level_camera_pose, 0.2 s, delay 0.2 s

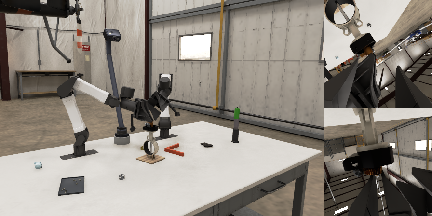R -53 303 1355, 86 17 -49, 49 3 87, 13. L -10 277 1396, -37 42 -83, 47 -68 -56, 75. Camera 511, 0 17 99, 100 -2 0
R487576589586517451549503587013 L497569599463542417547432444075

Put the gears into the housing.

R486576589586518452549503587003
